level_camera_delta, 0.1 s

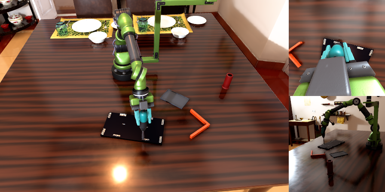R -6 708 564, 8 94 -34, -97 -1 -24, 40. Camera 865, 0 70 71, 100 0 0

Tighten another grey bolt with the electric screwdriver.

R500507501500500500490
